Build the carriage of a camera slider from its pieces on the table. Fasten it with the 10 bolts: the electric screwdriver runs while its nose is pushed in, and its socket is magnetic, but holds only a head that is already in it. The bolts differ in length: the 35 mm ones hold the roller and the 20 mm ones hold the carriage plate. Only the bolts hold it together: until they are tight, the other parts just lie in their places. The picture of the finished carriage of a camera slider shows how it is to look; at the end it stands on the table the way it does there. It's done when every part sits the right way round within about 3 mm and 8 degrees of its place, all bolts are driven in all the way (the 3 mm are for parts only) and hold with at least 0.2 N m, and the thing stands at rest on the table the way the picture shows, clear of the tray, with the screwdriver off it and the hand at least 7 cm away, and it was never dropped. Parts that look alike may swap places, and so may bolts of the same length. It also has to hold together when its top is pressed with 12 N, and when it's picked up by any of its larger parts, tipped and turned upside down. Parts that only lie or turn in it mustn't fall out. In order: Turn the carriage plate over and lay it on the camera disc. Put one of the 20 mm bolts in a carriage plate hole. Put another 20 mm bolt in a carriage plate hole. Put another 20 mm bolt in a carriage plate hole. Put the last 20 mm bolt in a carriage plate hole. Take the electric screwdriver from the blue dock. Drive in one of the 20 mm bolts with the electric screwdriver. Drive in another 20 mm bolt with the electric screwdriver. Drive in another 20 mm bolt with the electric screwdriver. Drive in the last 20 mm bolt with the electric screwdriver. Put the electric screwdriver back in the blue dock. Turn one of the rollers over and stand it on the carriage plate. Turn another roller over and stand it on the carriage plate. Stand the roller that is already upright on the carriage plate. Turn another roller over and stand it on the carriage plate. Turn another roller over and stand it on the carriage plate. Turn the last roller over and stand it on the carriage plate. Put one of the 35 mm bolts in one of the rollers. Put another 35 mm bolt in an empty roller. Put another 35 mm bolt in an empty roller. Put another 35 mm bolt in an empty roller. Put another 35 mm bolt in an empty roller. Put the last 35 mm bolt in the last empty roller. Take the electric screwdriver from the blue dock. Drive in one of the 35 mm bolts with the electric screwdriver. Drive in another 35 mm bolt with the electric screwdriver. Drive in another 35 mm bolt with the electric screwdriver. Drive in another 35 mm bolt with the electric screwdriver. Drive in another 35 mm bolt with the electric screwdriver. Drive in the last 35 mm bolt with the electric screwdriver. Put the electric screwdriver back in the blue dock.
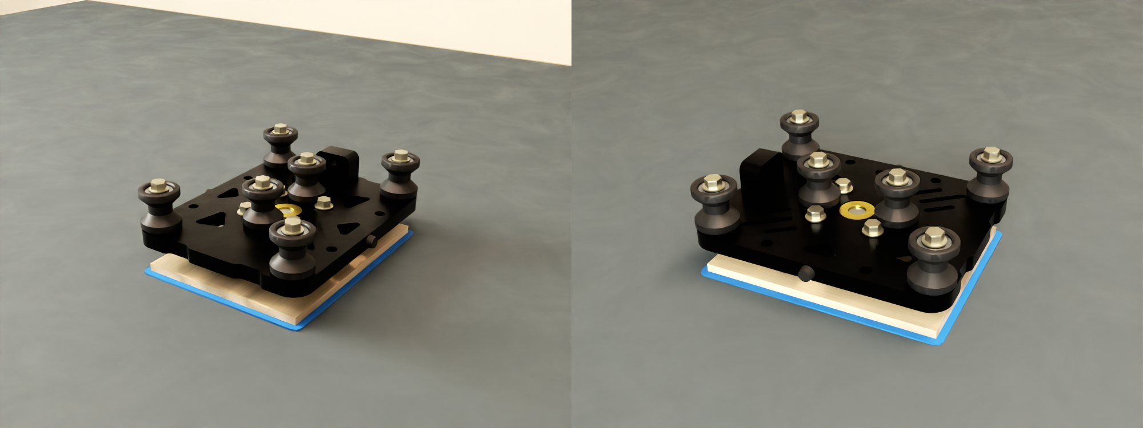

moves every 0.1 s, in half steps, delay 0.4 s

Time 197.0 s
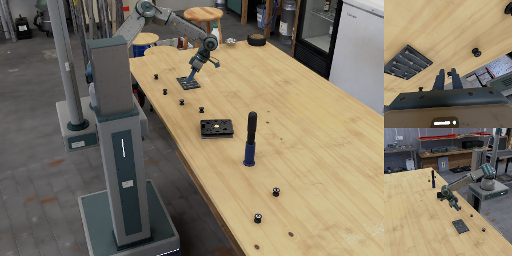C532 R492736730449586493483482403016e441644725

R483522585509466512500
R486526577509470512500
R488528565509474510500
R491530547506482508500
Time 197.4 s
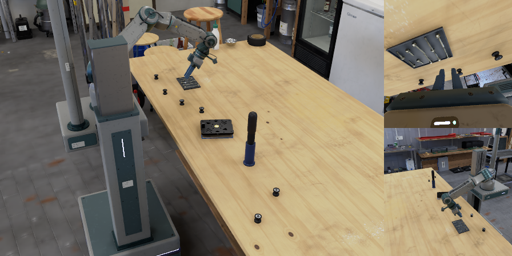C532 R488739747445582485508487401016e443653728

R494528530504488506500
R499522514502494502500
R498514506
hold
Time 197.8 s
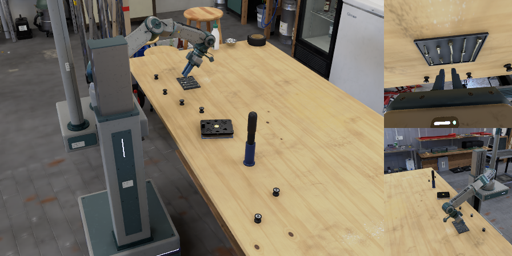C532 R484744763443579476530493405016e448665729

R500502500
hold
hold
hold
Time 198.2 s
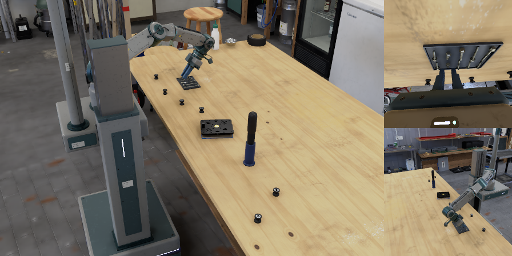C532 R483748767443578474536496407016e450672729

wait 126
R500500500
R500502500
R500506500
R502510500
R502512500
R502514498
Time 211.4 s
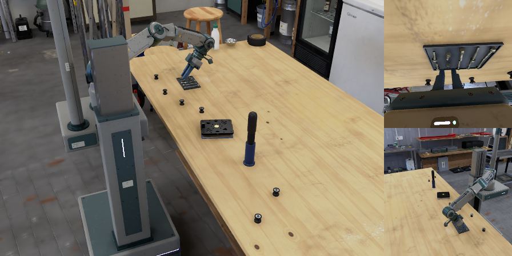C532 R483749767443578474536496407016e450672729

R500512498
R500508500
R500506500
hold
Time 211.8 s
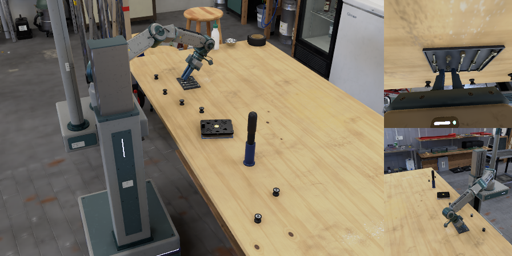C532 R483750767443578474536496407016e451673729

hold
R500498500500502500484
hold
hold
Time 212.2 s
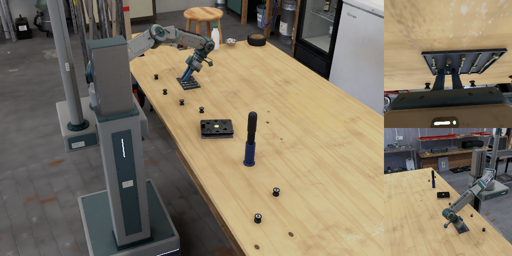C532 R483753767443578474536496407016e451675729

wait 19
R500496500
R500490500
R502482496500498500500e490490505
R503472488502496498500
R509466475508494496500
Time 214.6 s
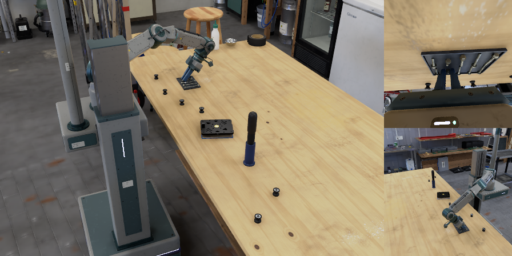C532 R483752767442578475535496407011e451675729

R516464457514490491500
R525464437517484489500
R528468420521480485500
R531474410525478483500
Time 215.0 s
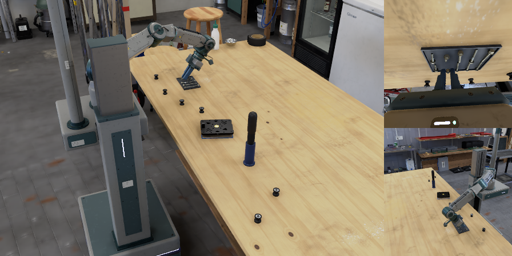C532 R484749766443578474536496407011e450672730

R533476406527478482500e477420475
R535480406527478482500
R535484404527478482500
R535484404527478482500
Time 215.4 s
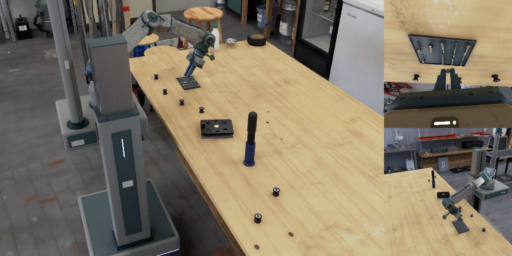C532 R488742754451585480545505411011e443655729

R533486406525478483500e512440455
R533486408525478483500
R533488408527478482500
R533490406527478482500e533452436
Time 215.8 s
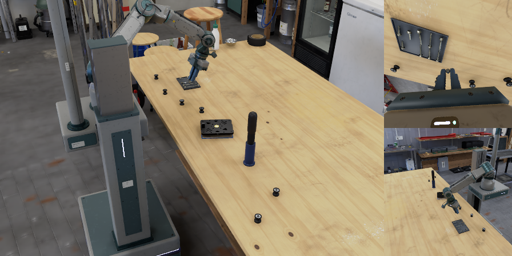C532 R494738737463592490558514420011e441639723

R533490404527478482500
R531492406527478482500
R533494404527478482500e548472425
R533496404527476482500
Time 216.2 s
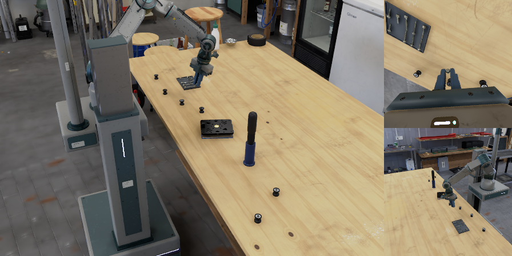C532 R501734715477597506574521436011e445627712

R533498406527476482500
R533498404527478482500
R531498404527480482500
R531498404527478482500e555516415
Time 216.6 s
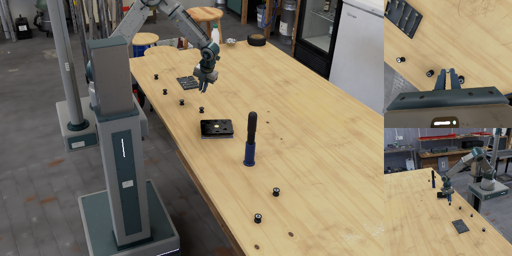C532 R508733694487597522585522453011e454619697

R533502404527478482500
R535506404527478482500
R533510404527478482500
R529516410525480485500
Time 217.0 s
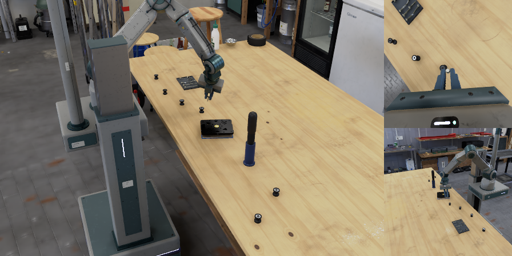C532 R513732677493593537593519469011e465618679

R526522422523484487500e548556421
R519526443517488489500
R512528463510492491500
R505526482506496496500
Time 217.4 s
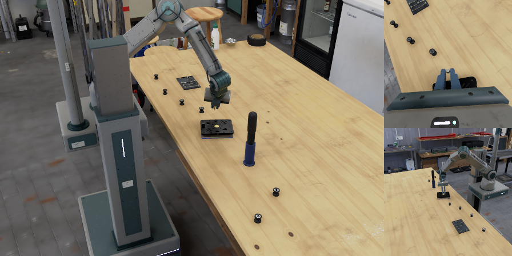C532 R520733656497584553599511488011e477625660

R502520492
R502512498
R500506500
hold
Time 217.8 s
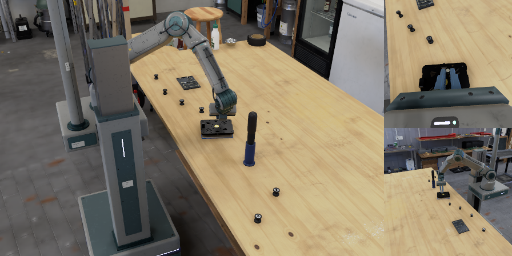C532 R525738641497576565600504500011e485635646

hold
hold
hold
hold
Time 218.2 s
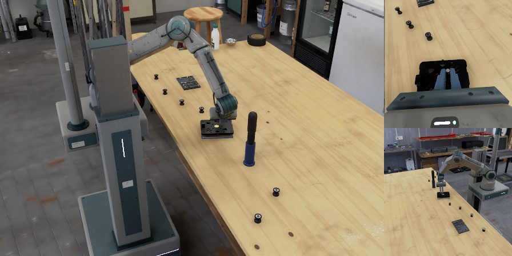C532 R525742640498575566600502501011e487637644

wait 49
R500502502
R500504502
R500506502
R500504500
R500504500
hold
R500502502
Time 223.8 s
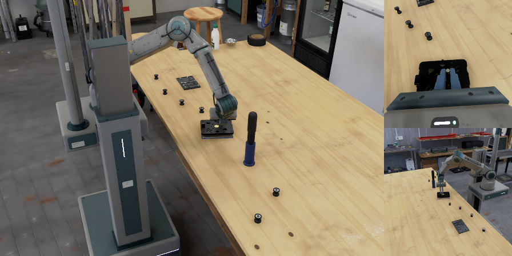C532 R525742640498575566600502501011e487638645

hold
R498502502
R498502500
hold
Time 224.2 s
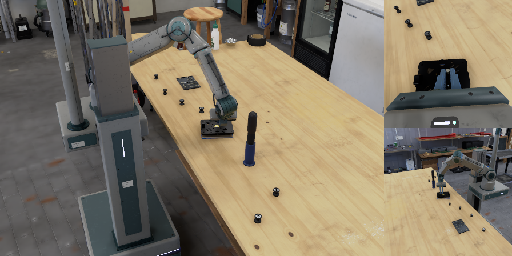C532 R525743640498575566600502501011e487638645

hold
R500502498
hold
R502502500
hold
R500502502
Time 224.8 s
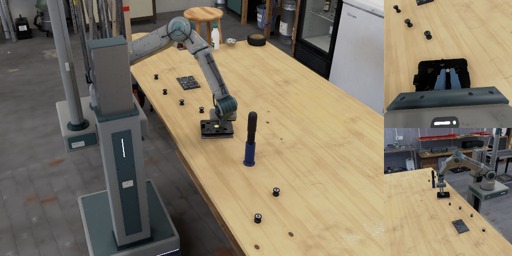C532 R525743640498575566600502501011e487638644

hold
R500502500
R500502500
hold
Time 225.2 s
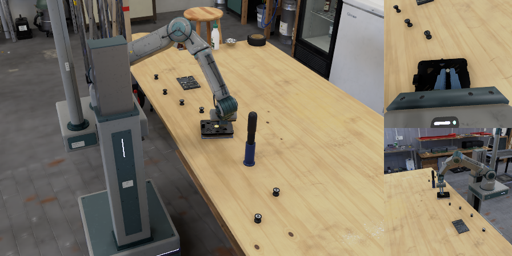C532 R525744640497575566600503501011e487639644

hold
hold
hold
Re476468425
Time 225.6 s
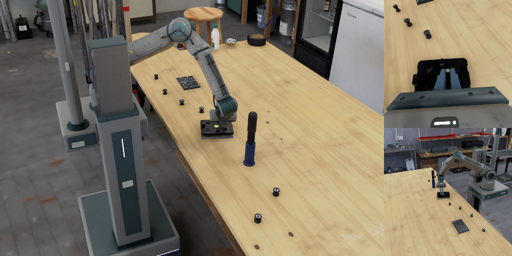C532 R525744640497575566600502501011e488639644

hold
hold
hold
hold
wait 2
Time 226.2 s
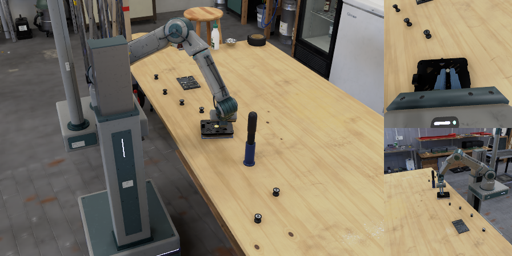C532 R525745640497575566600503501011e485635635

hold
R500502500
hold
hold
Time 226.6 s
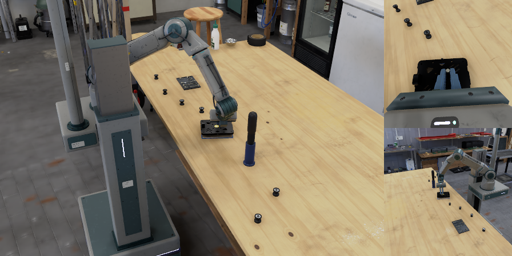C532 R525744640498575566600502501011e485635635

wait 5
R500500500500500500514
R500500500500500500506
hold
hold
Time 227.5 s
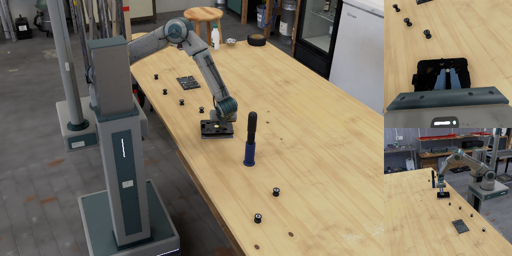C532 R525745640498575566600502501011e485635635

hold
hold
hold
hold
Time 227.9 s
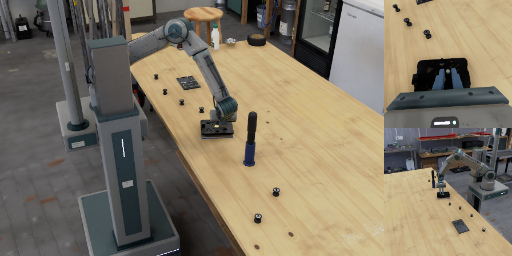C532 R525745640497575566600502501017e485635635

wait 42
R498498500
R498492500
R498484504498500500500
R497476512496502502500
R493472524494506504500
R488470543490512509500
R483474563485516511500
R480480581481520515500
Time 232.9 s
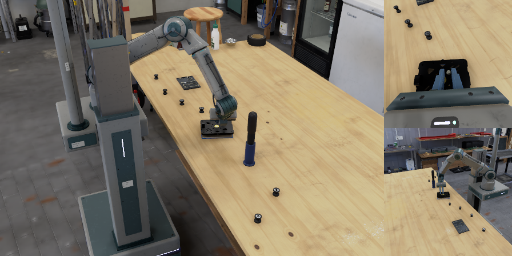C532 R525743640497575566600502501017e484634635

R477484591477524517500
R475490596477526517500
R475494598477524517500
R477496595477524517500
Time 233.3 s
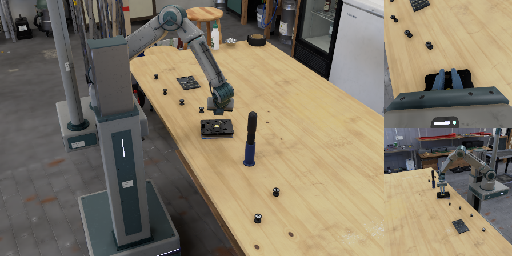C532 R522737651498581559599509491017e479626644

R477496595477524517500
R475498596475526517500
R475500596475526517500e457498590
R475500596477526517500
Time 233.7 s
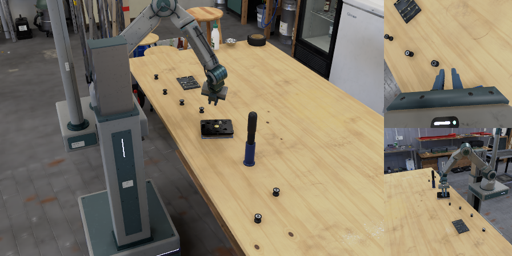C532 R518735671497589546594518471017e471617661

R473500596477526517500
R475502594477526517500
R475504596477524517500
R475504596477526517500
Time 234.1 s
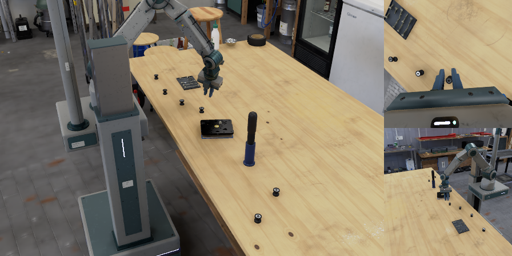C532 R513735691493595530584522451017e462615679

R473506594477526517500e468542578
R473508594477526517500
R475508596477526517500
R475508596477526517500
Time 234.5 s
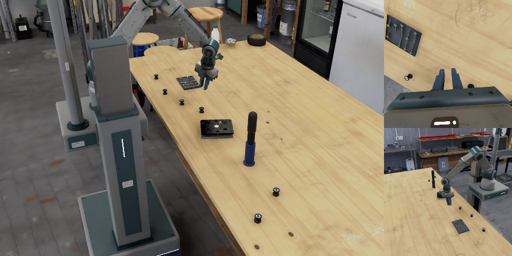C532 R509735709487597518573522435017e454618695

R475510596477526517500
R475512596477526517500
R477514595479526517500
R477516595479526519500
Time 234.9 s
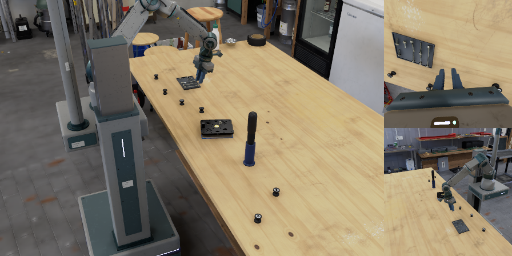C532 R503737732475597503554517418017e448628710

R477520591479524517500
R476526581481522515500
R480528567485520513500
R487528547489514511500
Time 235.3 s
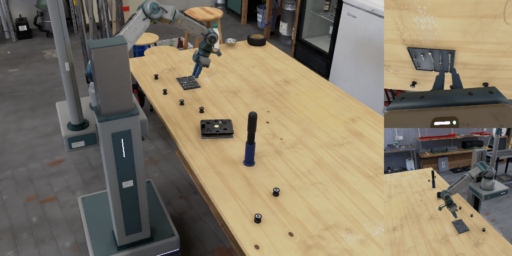C532 R499739749465593494539509408017e448642720

R492526529494508506500
R495520514498504502500
R498512504
hold
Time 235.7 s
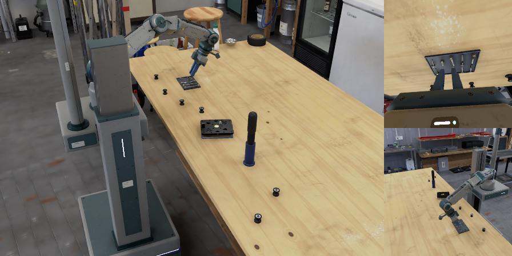C532 R494745768452587487522498402017e453660725

hold
R500500500
hold
hold
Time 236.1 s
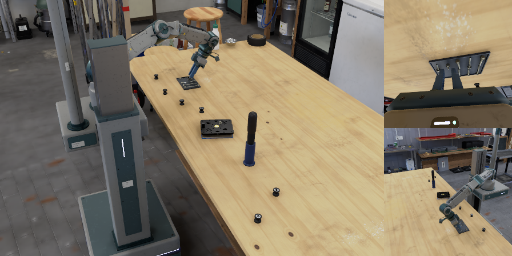C532 R494749771450586486519496402017e456668725

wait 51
R500502500
R500504500
R500508500
R500512500
R500514498
R500512500
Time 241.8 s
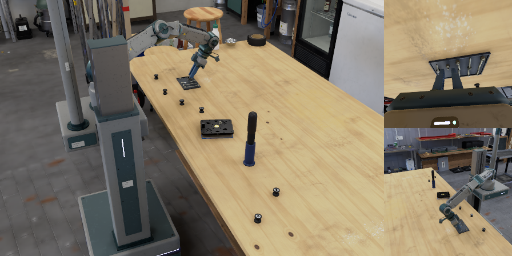C532 R494749770450586487520496402017e456668725

R500508500
R500506500
hold
hold
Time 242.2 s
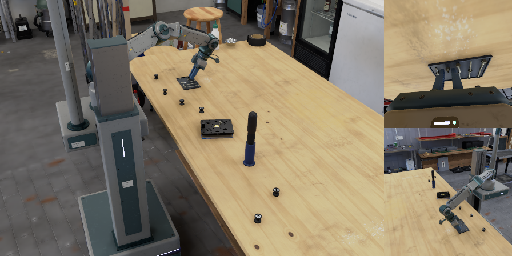C532 R494752770450586487519496402017e456669725

R500500500500498500483
hold
hold
hold
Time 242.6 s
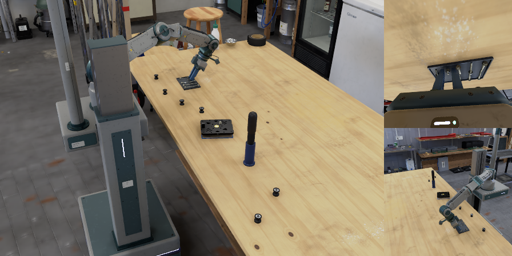C532 R494753770450586487519496402017e457670725

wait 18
R498494500
R498488498
R500478494e488480505
R503470486504496498500
R510464469510492493500
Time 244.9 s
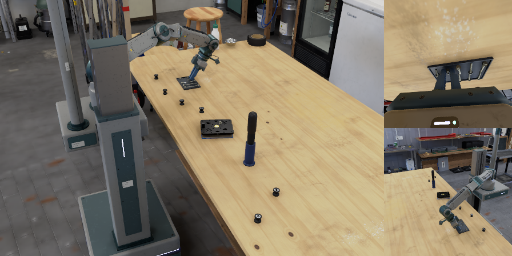C532 R494753770450586486520496402011e457670725

R513464451513488489500
R514466433517482485500
R516472419521478483500
R517474413523478483500
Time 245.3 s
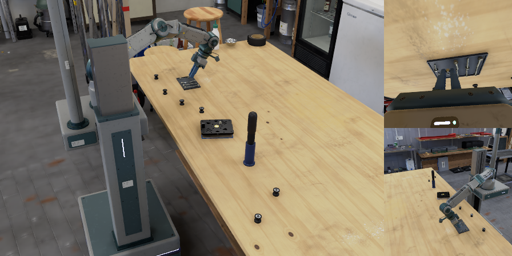C532 R494748768451586487522498402011e455666726

R519476411523478481500e480420463
R519480411523476481500
R517482411523476481500
R519484411523476483500
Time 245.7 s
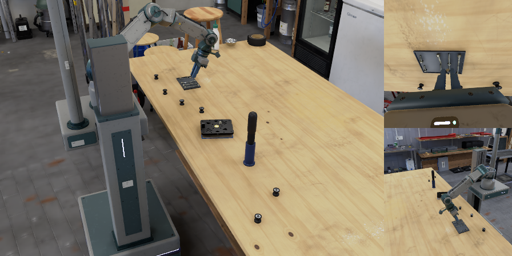C532 R497741754462592495535509407011e449647723

R517488411523476483500
R517490411523478483500
R517488411523478481500
R517490411523476481500e522456431
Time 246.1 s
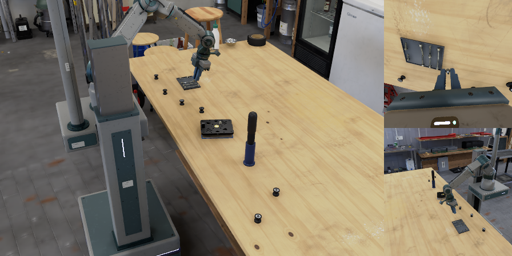C532 R500737735475597506552518416011e446630714

R517490411525476481500
R517494409525476483500
R517494407523476483500
R517494409523476483500
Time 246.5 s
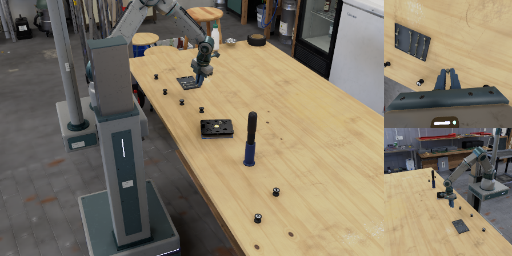C532 R504734716486597519567524430011e449618700

R517494411525478481500
R517498409525478481500e538504426
R519498407525476483500
R517498407525476483500
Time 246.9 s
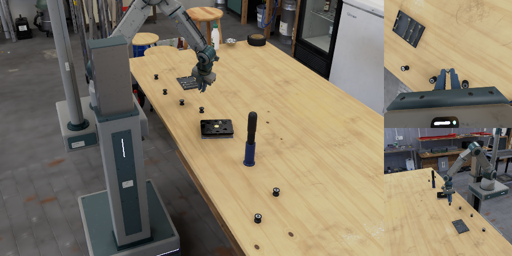C532 R507733697494594534581525447011e456612684

R519498407525476481500
R517502409525476481500
R517506409525476481500
R517510409525478483500
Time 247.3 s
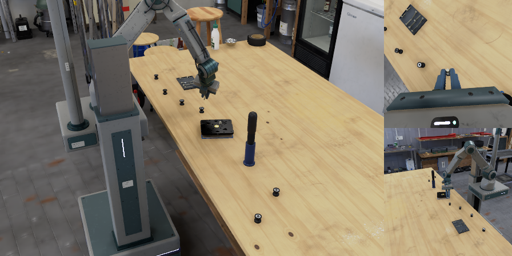C532 R510732678499587550591521466011e463612668

R515512409523478483500
R514516419521480485500
R512522435517484487500
R510528455512490491500
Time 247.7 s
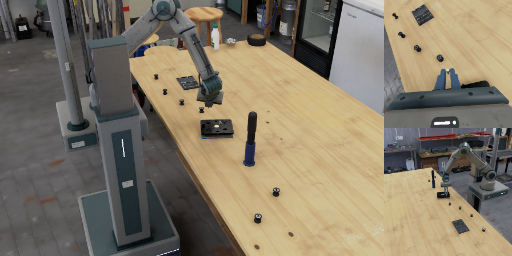C532 R514733658500576565598513485011e473618651

R507528474506494494500
R501524490
R500516498
R500510500500500500500
